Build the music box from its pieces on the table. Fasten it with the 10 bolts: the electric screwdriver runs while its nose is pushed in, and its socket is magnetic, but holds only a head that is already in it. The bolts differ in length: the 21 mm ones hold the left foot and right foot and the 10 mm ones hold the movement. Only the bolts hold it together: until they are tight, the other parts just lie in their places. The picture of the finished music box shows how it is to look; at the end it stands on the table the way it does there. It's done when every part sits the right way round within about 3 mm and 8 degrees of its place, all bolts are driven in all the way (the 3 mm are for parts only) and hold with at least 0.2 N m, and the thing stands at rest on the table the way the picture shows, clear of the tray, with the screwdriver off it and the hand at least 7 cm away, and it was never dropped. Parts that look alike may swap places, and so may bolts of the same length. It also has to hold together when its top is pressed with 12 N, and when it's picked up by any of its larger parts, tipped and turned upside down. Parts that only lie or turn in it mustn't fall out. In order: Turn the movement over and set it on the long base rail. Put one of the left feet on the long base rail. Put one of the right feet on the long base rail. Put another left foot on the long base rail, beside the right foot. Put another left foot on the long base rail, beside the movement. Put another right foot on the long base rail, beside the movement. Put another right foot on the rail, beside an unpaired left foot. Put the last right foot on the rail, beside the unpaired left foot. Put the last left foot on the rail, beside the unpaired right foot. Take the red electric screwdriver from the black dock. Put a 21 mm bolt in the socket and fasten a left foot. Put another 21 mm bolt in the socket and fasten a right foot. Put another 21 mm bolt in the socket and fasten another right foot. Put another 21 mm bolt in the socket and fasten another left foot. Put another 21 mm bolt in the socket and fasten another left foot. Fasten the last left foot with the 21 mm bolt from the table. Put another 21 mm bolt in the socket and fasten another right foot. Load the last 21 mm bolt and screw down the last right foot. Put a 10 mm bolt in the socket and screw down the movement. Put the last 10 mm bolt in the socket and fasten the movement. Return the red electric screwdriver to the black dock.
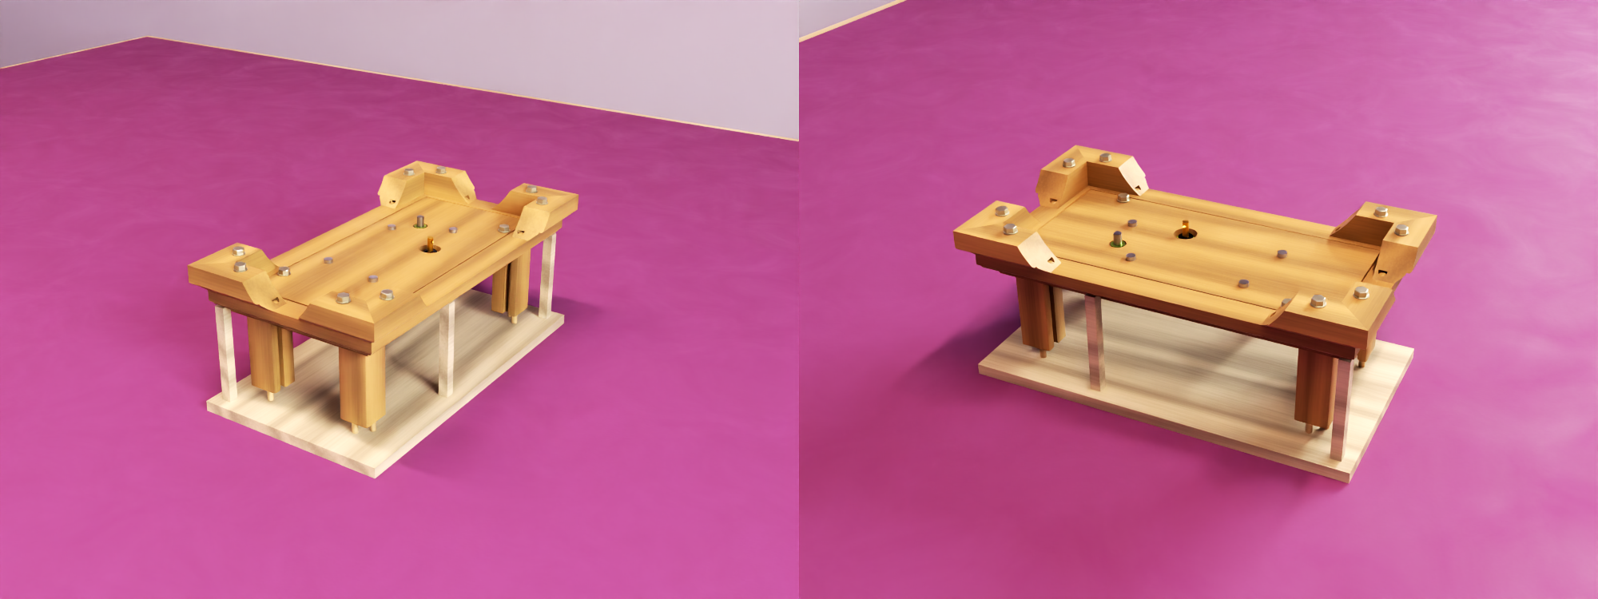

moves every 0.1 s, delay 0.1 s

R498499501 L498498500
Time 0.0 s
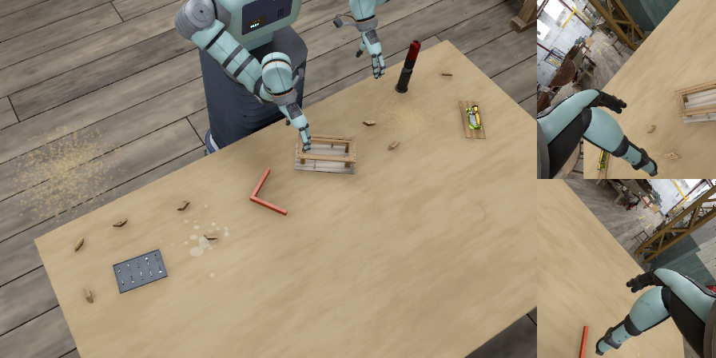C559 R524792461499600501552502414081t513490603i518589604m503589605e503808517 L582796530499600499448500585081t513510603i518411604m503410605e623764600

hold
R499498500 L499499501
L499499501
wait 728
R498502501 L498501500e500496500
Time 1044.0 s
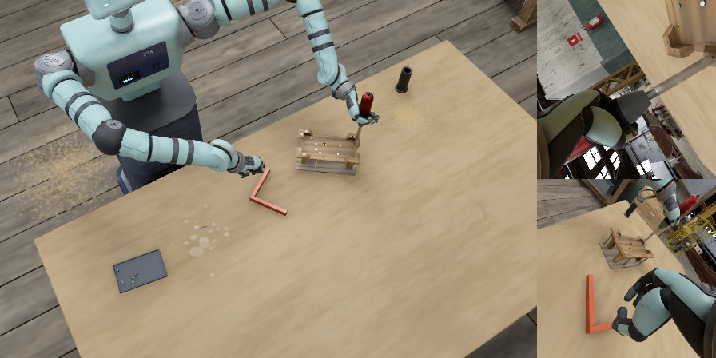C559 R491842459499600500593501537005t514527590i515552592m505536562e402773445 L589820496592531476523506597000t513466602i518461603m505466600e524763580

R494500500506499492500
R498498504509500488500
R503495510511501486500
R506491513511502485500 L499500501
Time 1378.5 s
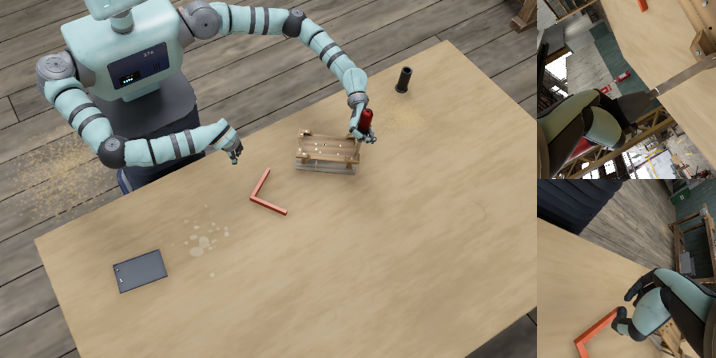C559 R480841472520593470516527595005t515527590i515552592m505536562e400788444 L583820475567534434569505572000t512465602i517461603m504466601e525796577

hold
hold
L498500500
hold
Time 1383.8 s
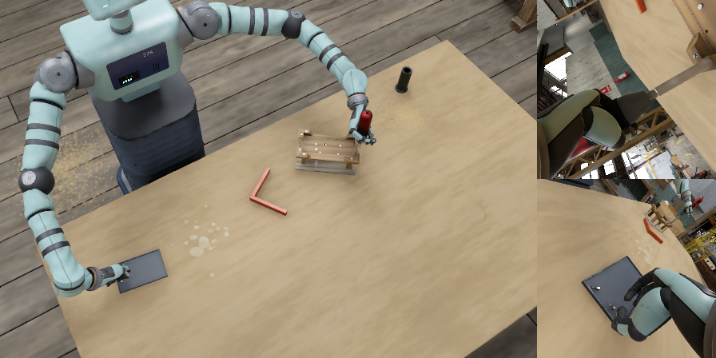C559 R393867382499600500585501553005t515527590i515553592m505536562e345803430 L583821475567534434569505572000t512465602i517461603m504466601e525797577

hold
hold
hold
L499501501
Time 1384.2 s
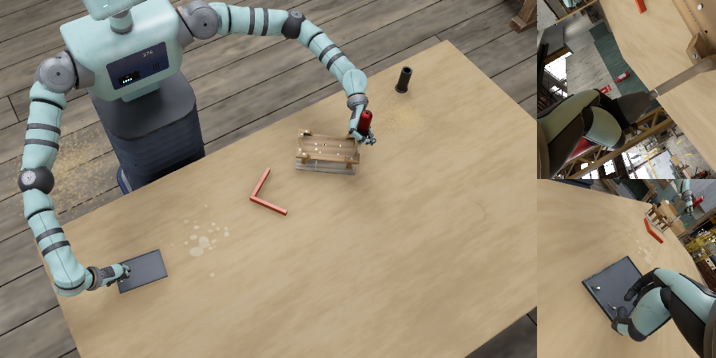C559 R393867382499600500585501553005t515527590i515553592m505536562e345803430 L583822475567534434569505572000t512465602i517461603m504466601e525797576

hold
hold
hold
hold
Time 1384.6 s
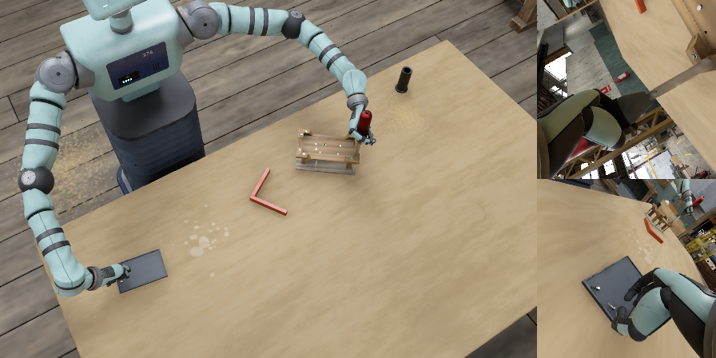C559 R393867382499600500585501553005t515527590i515553592m505536562e345803430 L583822475567534434569504572000t512465602i517461603m504466601e524797577

hold
hold
hold
hold
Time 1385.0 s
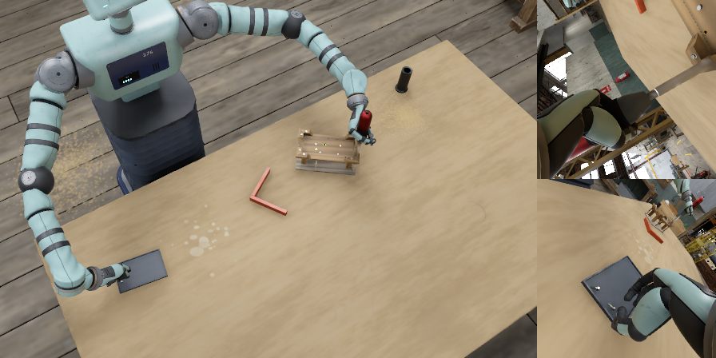C559 R393867382499600500585501553005t515527590i515553592m505536562e345803430 L583822475567534434569505572000t512465602i517461603m504466601e525797577

hold
hold
L500501501
hold
hold
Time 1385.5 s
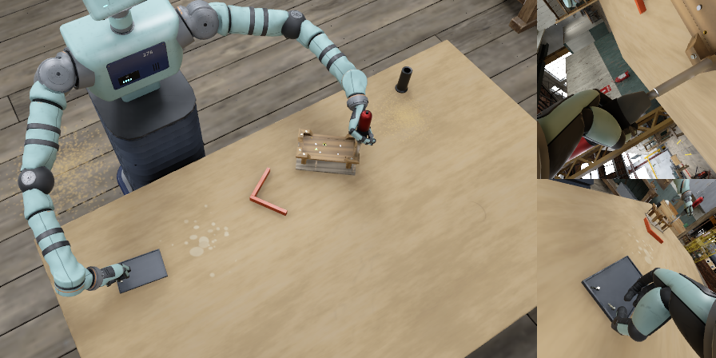C559 R393867382499600500585501553005t515527590i515553592m505536562e345803430 L583822475567534434569505572000t512465602i517461603m504466601e524797576

hold
hold
hold
hold
